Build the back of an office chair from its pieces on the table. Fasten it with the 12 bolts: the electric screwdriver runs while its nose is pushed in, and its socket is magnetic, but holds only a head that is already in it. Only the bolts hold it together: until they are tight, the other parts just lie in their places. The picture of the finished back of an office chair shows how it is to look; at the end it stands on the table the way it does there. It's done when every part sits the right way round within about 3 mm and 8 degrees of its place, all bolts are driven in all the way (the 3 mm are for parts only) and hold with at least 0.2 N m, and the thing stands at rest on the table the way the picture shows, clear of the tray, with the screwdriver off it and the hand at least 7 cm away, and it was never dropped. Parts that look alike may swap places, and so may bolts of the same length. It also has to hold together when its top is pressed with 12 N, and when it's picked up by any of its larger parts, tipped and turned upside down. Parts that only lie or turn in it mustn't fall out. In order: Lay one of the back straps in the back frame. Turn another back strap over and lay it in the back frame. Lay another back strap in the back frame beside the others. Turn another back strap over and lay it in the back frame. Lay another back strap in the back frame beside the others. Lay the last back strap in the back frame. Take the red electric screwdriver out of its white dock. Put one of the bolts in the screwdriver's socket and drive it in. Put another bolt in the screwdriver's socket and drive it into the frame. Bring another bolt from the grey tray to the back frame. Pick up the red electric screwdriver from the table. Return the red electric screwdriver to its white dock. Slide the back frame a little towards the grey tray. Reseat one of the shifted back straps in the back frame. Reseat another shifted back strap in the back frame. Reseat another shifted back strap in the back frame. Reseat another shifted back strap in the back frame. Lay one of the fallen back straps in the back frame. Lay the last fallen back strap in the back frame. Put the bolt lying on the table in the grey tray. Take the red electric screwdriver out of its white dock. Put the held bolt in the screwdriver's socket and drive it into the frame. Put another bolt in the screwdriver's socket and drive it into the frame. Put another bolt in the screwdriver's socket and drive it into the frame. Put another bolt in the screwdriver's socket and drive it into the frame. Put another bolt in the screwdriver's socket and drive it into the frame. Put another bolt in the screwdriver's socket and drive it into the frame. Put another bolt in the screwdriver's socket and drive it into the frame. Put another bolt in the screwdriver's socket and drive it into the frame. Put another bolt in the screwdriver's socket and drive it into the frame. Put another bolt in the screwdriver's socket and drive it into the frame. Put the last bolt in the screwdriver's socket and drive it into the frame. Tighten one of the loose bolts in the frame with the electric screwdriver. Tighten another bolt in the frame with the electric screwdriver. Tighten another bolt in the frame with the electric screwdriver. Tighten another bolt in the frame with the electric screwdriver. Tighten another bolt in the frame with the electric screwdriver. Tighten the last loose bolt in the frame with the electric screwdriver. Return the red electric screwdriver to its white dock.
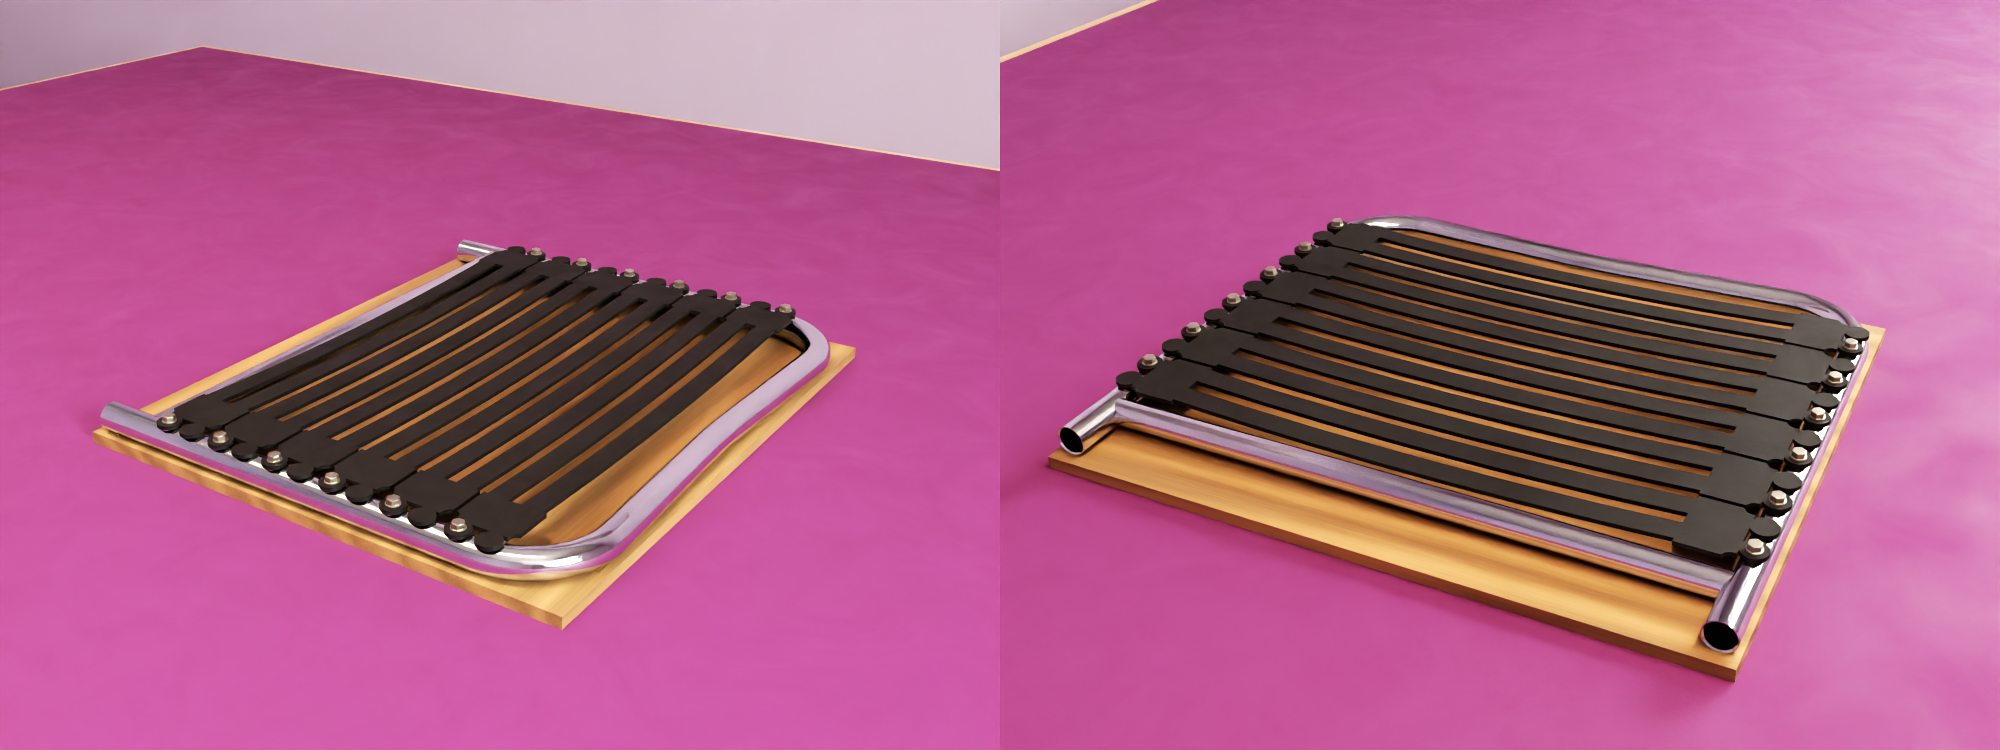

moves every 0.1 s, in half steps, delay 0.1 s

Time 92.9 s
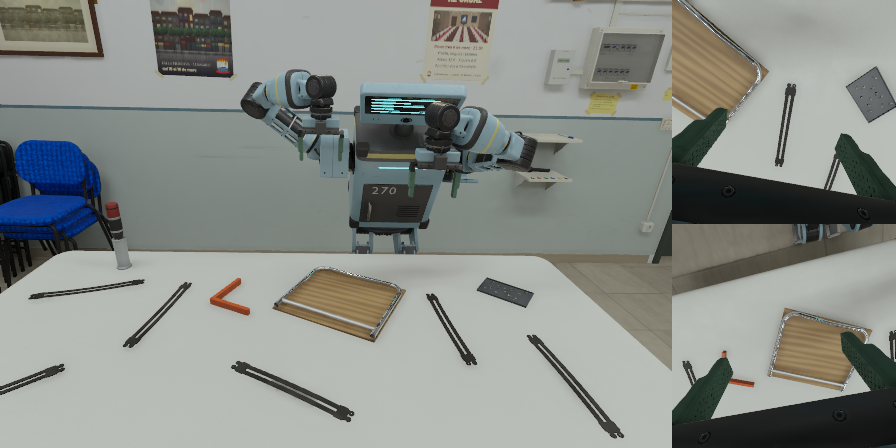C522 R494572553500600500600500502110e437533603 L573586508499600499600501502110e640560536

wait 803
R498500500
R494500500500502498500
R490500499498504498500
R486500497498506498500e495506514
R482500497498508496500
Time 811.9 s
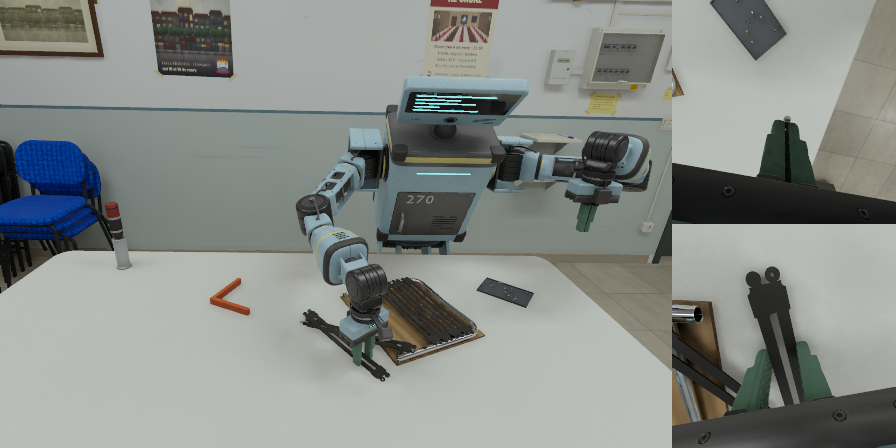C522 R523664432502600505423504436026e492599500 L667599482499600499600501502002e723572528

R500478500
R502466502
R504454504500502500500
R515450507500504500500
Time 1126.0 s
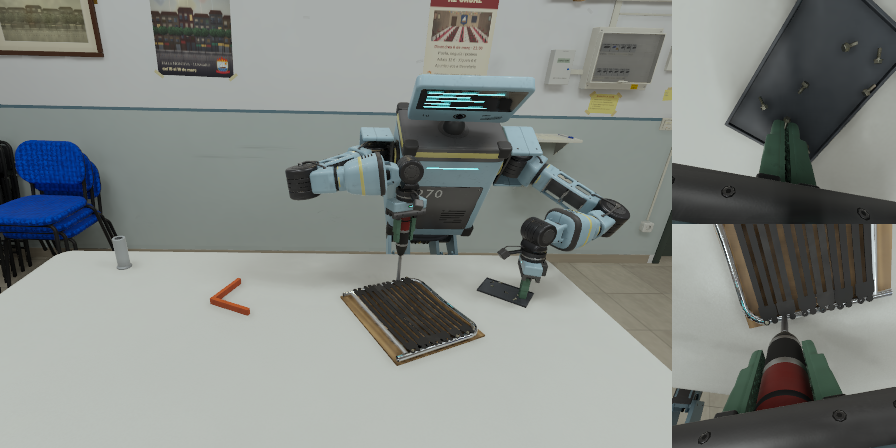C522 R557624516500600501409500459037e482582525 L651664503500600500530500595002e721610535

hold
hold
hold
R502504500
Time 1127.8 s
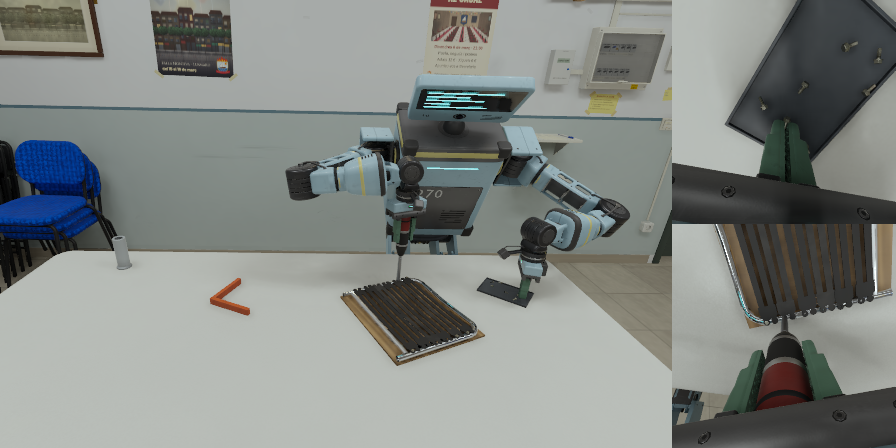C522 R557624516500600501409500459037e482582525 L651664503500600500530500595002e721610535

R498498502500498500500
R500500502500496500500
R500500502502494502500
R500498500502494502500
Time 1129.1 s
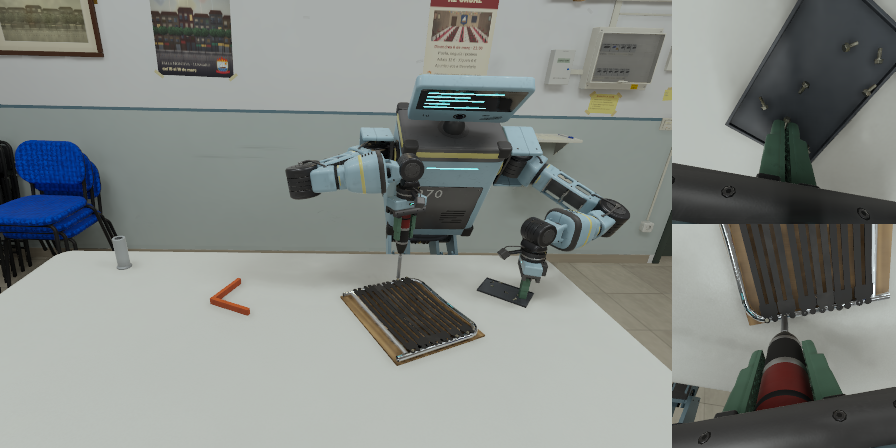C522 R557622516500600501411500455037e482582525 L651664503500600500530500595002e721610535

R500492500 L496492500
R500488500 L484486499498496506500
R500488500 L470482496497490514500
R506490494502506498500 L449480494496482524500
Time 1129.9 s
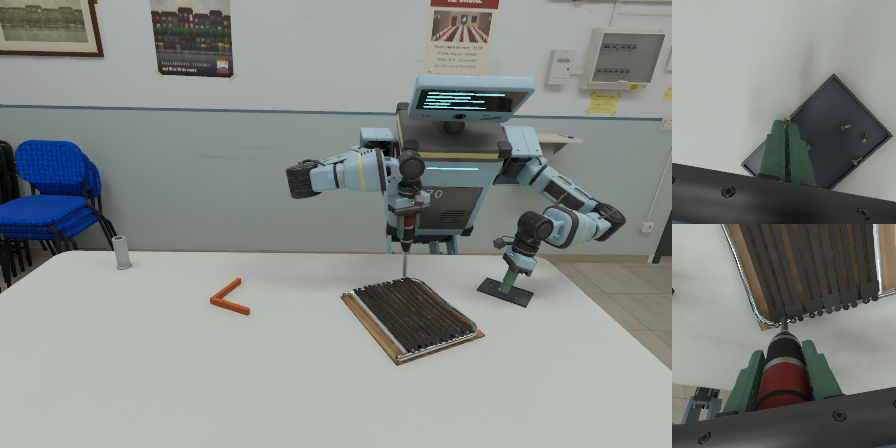C522 R561619512507600503405508468037e483581524 L632658500471595492506510599002e719614535

R548480444516554473500 L397486494502466554500
R549478440522558472500 L407486493504470550500
R551476440526558472500 L423486492505476544500
R550480444526552474500 L445486492503484532500
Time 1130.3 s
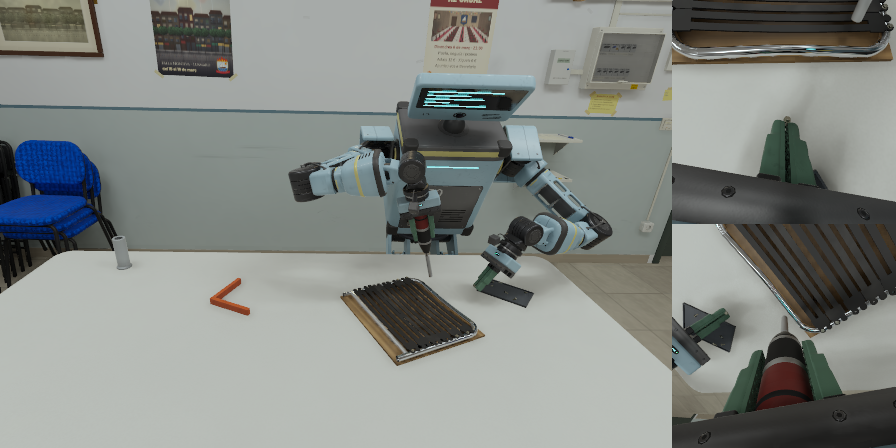C522 R571615500530595510405529512037e485583523 L611655499441579484480505598002e714623539

R544490452524542478500 L463490495502490522500
R537500465519532484500 L480496498503494512500
R529508482513520489500 L492498499
R520512494507510493500
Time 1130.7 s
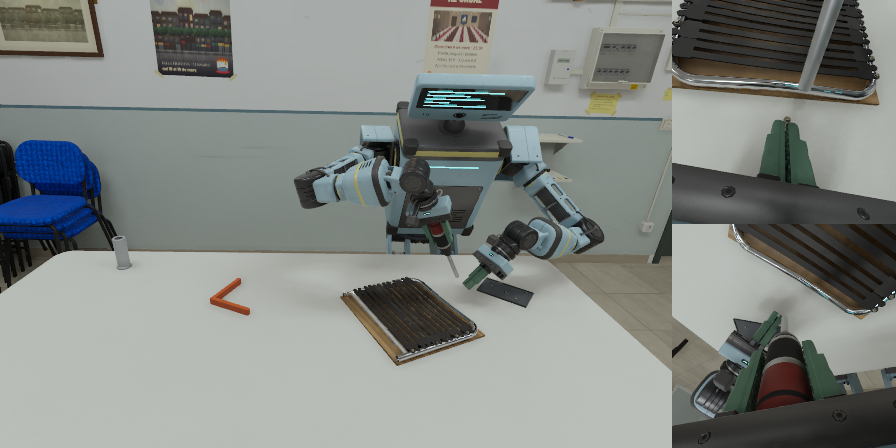C522 R580614491547587514418537544037e490586519 L604653498431570481473499596002e711629541

R512512501502504498500
R506508502
hold
hold
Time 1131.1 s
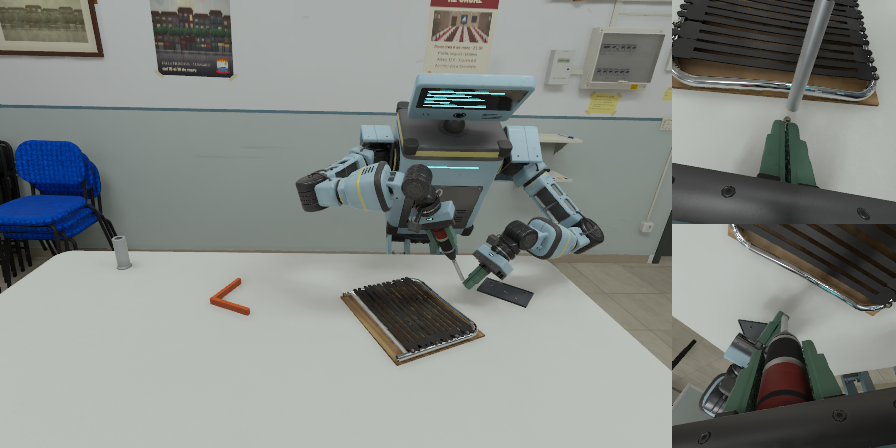C522 R582616491549586514420537547037e491588519 L604653498431570481473499596002e710629541

R498498500
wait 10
R500502500
R502508500
R504512502e500500500
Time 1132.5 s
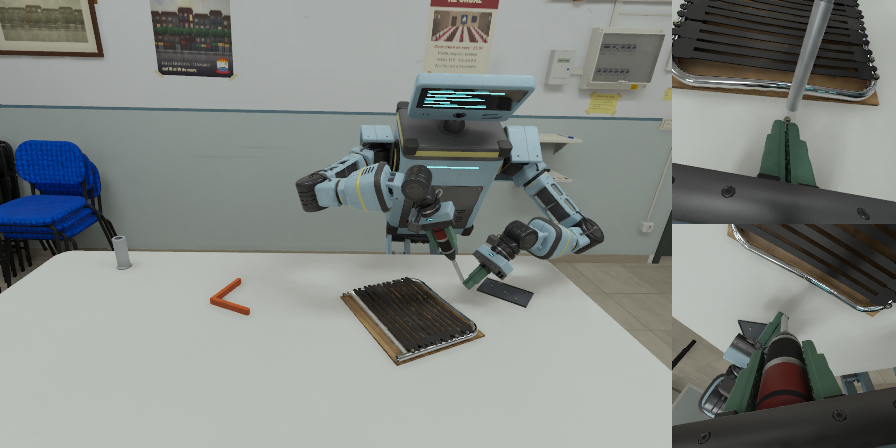C522 R582617491548586514420537547037e491588519 L604653498431570481473499596002e710629541

R504512504 L502498500
R502508504
R502504502
R502502502494488496500 L498500500
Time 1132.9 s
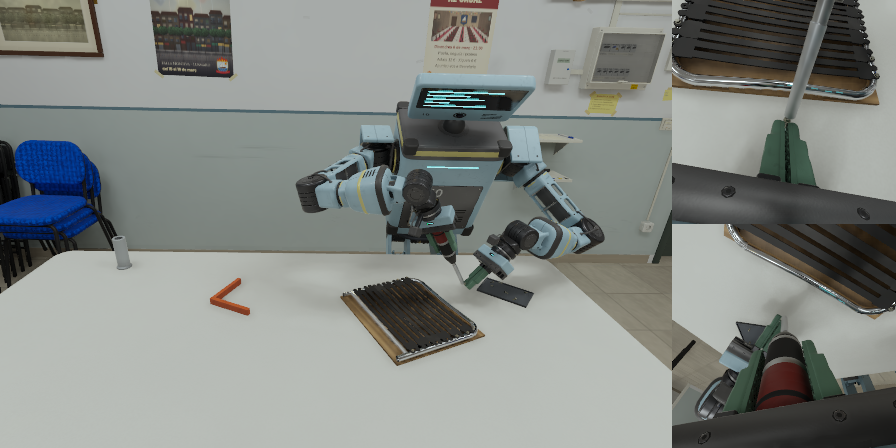C522 R583620491549586514420537547037e491589519 L605653498432570481473499596002e711629541

R504500502477456494500 L498500500
R506500502461432489500 L498498500
R508498501457422487500
R508498503457422487500
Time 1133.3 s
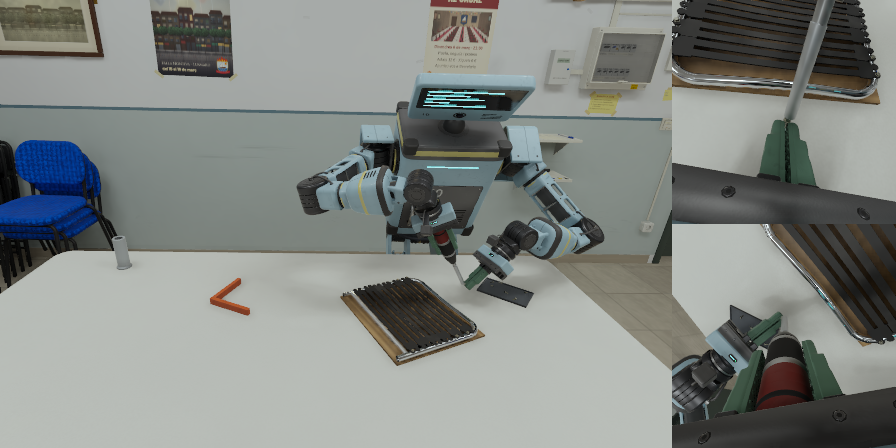C522 R584620491548586514412548506037e492590519 L605653498432571481473499596002e710629541

R508498503457422487500
R506496504455420488500 L498496500
R506496502455420488500e506502498
R504498500457422487500
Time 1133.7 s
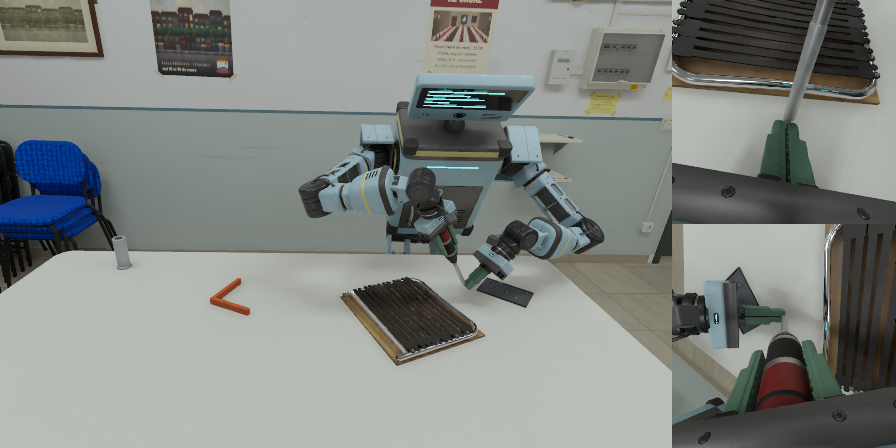C522 R585618491548587514434546441037e493592518 L605653498432571481473499596001e711629541

R504500500457422487500
R504500500469446490500
R502500498504508500500
R500500498533558507500
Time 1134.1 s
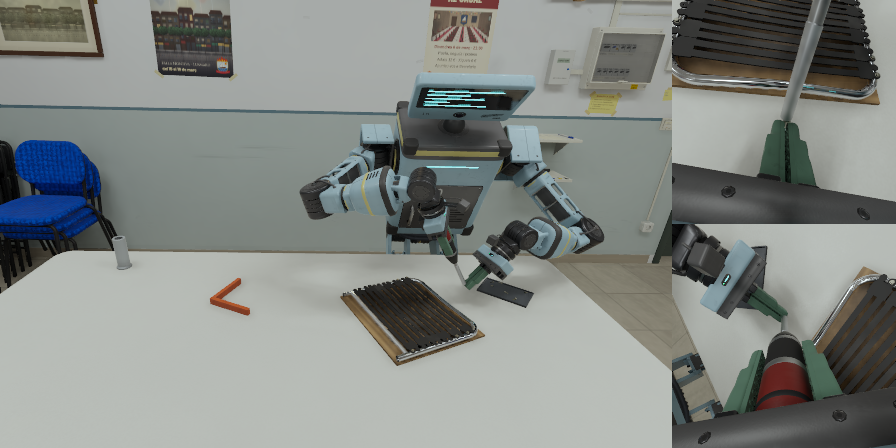C522 R586618491548587514470531410037e494593518 L605653498432571481472499596002e710629541

R500502498543578511500
R498504498545580512500
R496504498545580512500e492488501
R494502498545580512500
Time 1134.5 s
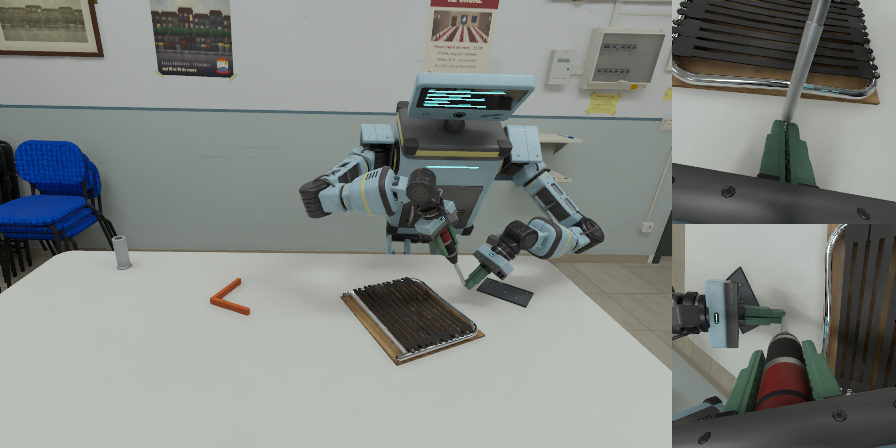C522 R585619490548586515426549454037e494592518 L605653498432571481472499596002e710628541

R496502500545580512500
R496500500545580512500
R498502502545578512500
R500500504531554508500
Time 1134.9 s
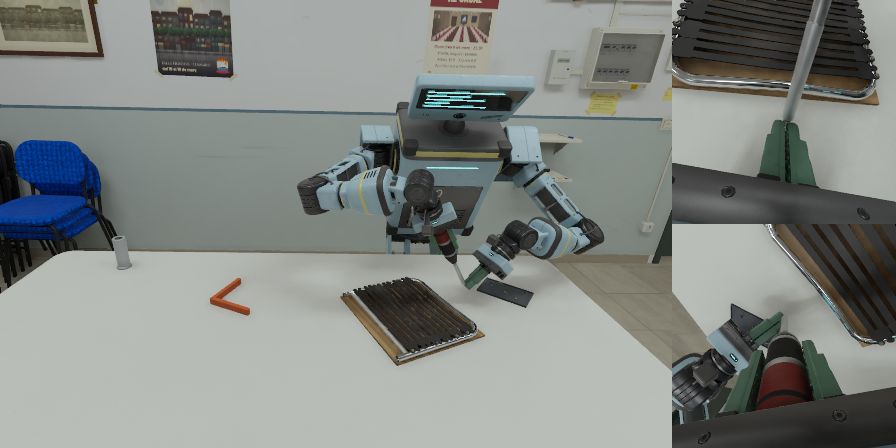C522 R584619491549586515413545522037e492590518 L604653498432570481473499596002e710629541

R502498502494494498500
R506498500467442491500
R506498500457422489500
R506498500455420488500
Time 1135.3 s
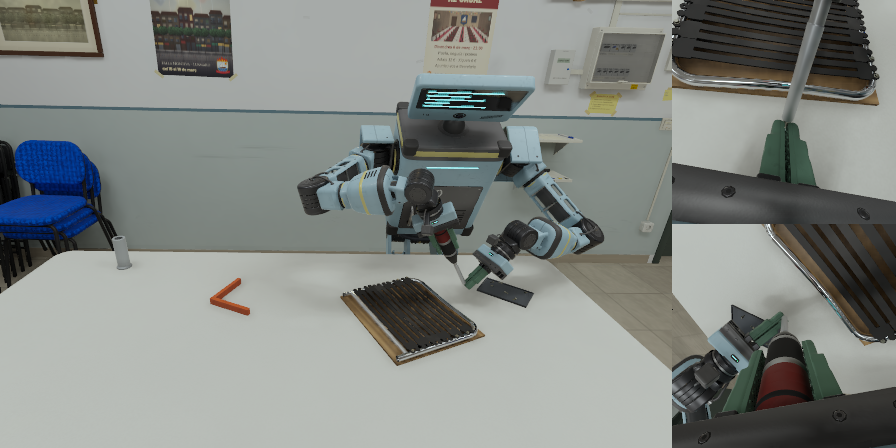C522 R584619491548586515412548507037e492590518 L604653498432570481473499596002e710629541

R504498500455422488500e504504500
R502498500457422487500
R500500500457422487500
R500502502455422488500
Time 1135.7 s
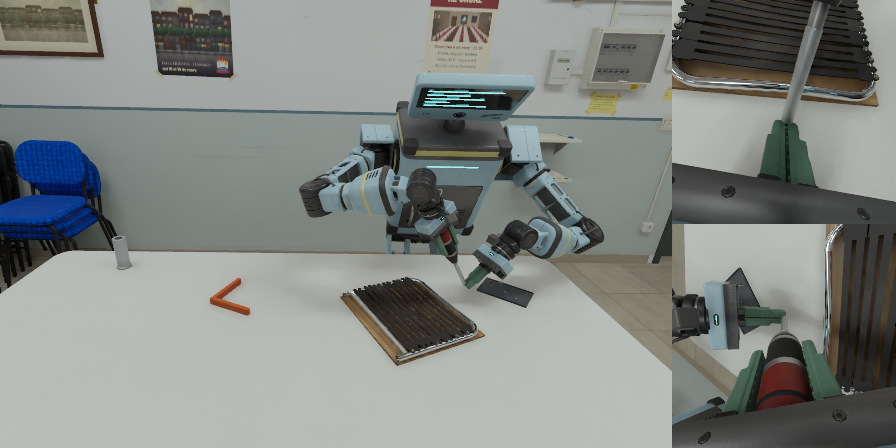C522 R586619490548586515434547441037e494592518 L604653498431570481472499596001e710629541

R500498504453422488500
R500498504463438491500
R500500502486476497500
R500500500502504502500
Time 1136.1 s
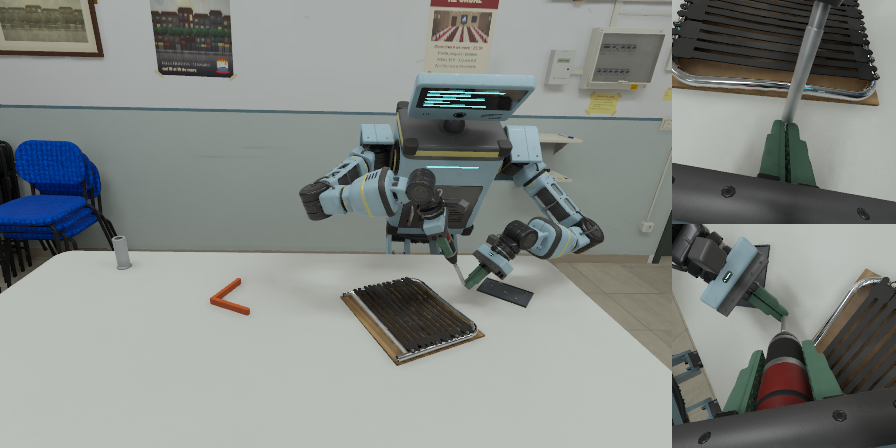C522 R586619491549586514476529407037e494594518 L604653498432570481472499596001e710629541

hold
hold
hold
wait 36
L500500500500500502514
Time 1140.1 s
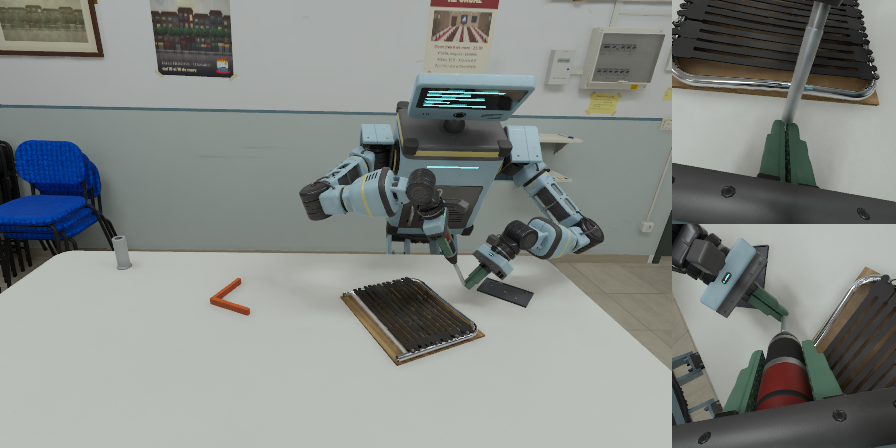C522 R586619491549586514472531409037e494594518 L604653498431570481473499596002e710629541

L500500500500500502508
hold
hold
hold
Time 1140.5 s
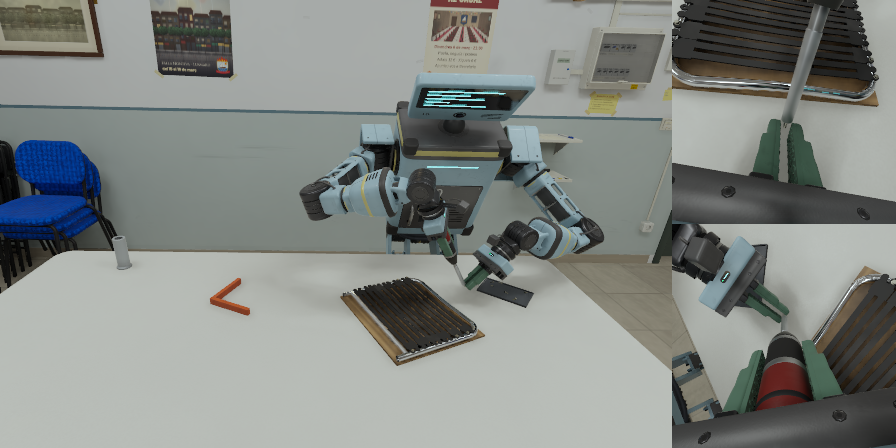C522 R586619491548587514472530409037e494594518 L604653498431570481473499596009e711629541

R498494500 L502502500
R494490498500502500500 L504504500498500498500
R491486487502506506500 L510504501498504494500
R488484471505512512500 L518504505495508488500
R484488449505522518500 L535504505490516477500
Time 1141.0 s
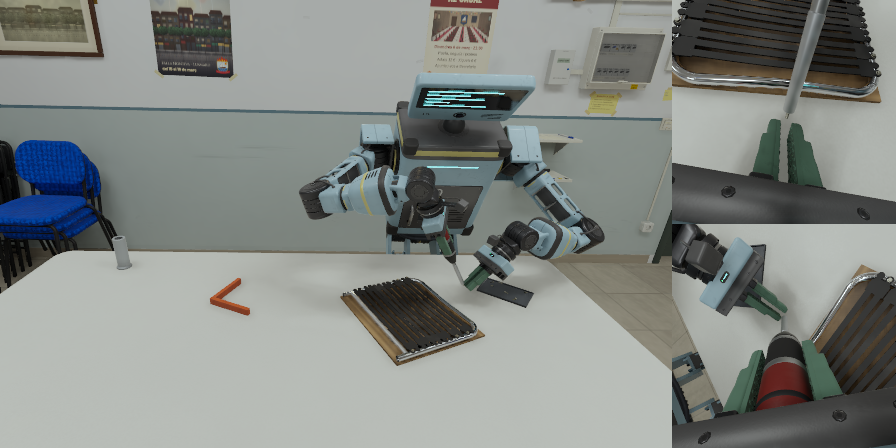C522 R585617490547587514470531410037e494593518 L605653498432571481474501596009e711628541

R480492429506532526500 L553504510487526465500
R483496411508538529500 L573502514486538455500
R484500397507544534500 L589504515486548445500
R485504393503548536500 L597506514489556441500
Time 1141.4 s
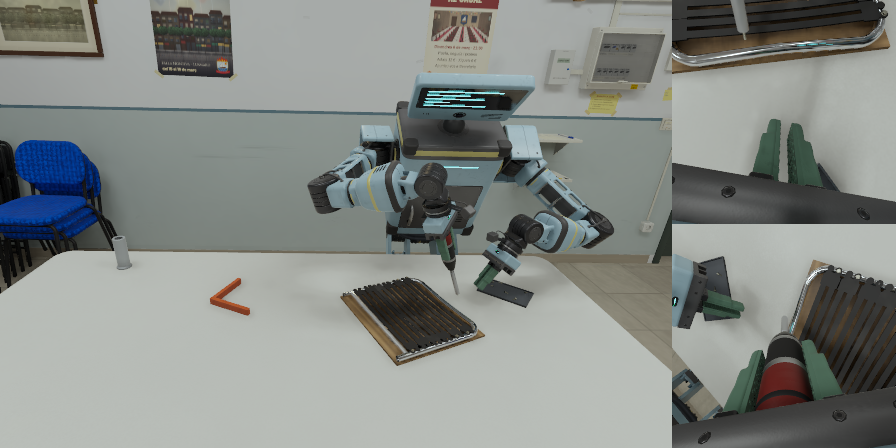C522 R581616475533594510446528421037e502586512 L617654500448584486495514599009e715620538

R486506395501548536500 L598508516495558440500
R487506407499546532500 L587510515500554448500
R492506422494538527500 L569510511503544458500
R494508444493528519500 L551508508504532470500
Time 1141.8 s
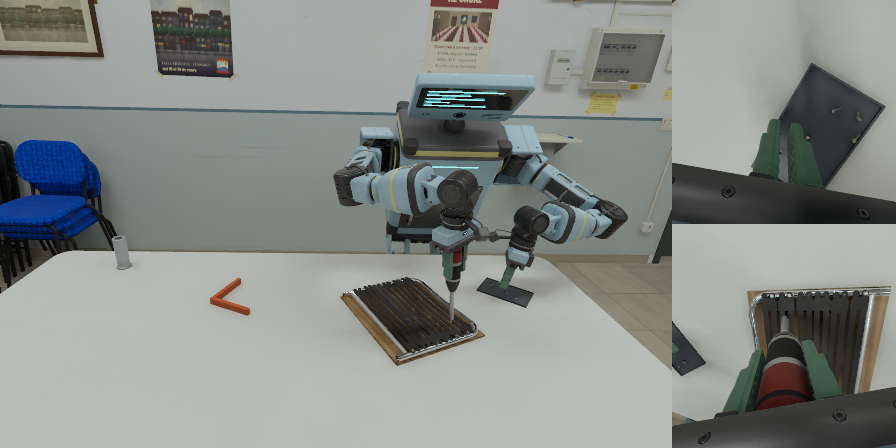C522 R578618453510599505416511446037e520578505 L637656503484599495541511590009e718610533

R495506464497518512500 L533508505504522480500
R497504482498510506500 L516506503
L504500502502502496500
hold
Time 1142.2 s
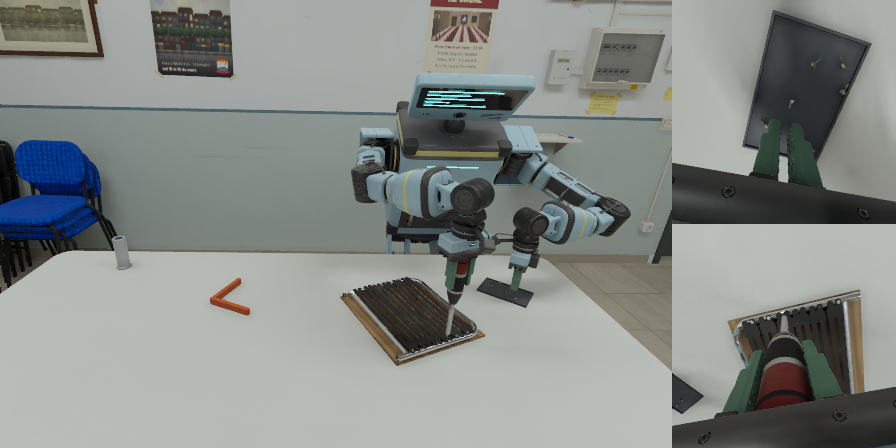C522 R577619444500600501409501459037e529575503 L645657504499600499557501582009e718607531

L500500500500500500500
hold
hold
hold
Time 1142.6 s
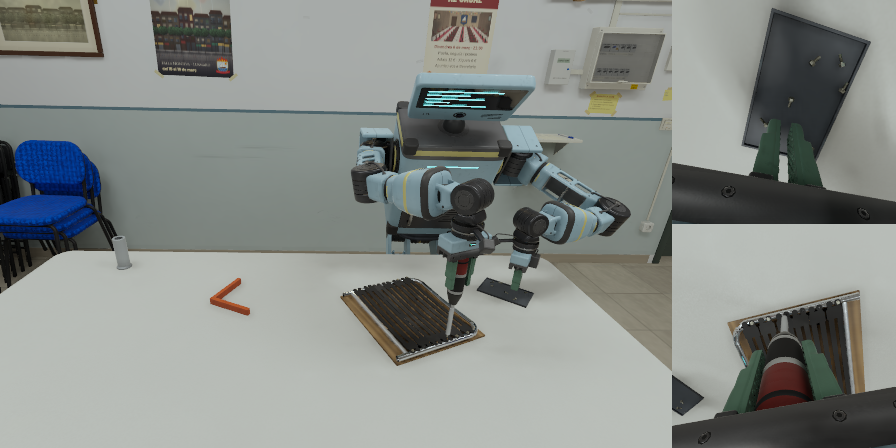C522 R577619444500600501409500460037e529576503 L645657504500600499557501582009e718607531

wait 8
L496504502
L494510504e498500496
L493518507
L493522509
